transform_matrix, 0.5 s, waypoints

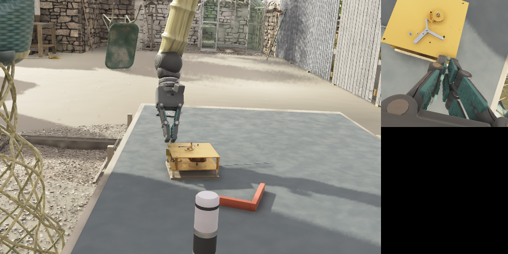R 422 -415 78, -28 -40 -87, -82 58 0, 6. Camera -398 -1291 428, 69 67 -26, 70 -71 5
matrix: -0.501 -0.817 -0.284 0.422 -0.715 0.576 -0.397 -0.415 0.488 0.004 -0.873 0.078; gripper: 0.006

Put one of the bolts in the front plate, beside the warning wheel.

matrix: -0.503 -0.818 -0.280 0.419 -0.716 0.576 -0.395 -0.420 0.484 0.002 -0.875 0.076; gripper: 0.000
